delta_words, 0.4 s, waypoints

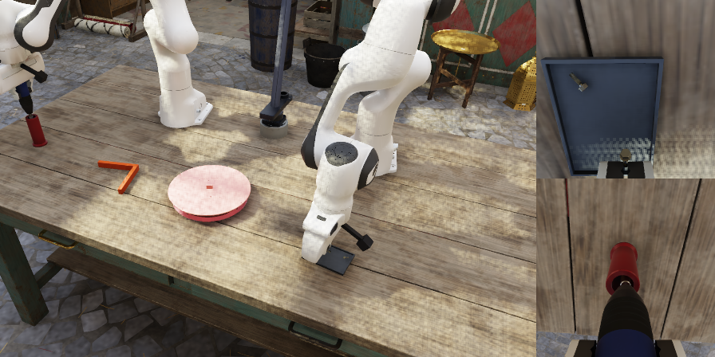R -768 648 1332, 0 100 0, -32 0 -95, 37. L 154 796 807, -3 100 3, -52 1 -86, 3. Camera 1603, 1 59 81, 100 -2 0

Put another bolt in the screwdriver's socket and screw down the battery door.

R left 2 up 79 near 2 tipaway 0 close 36 L left 18 up 19 away 25 tipaway 11 ccw 29 tipleft 8 open 3
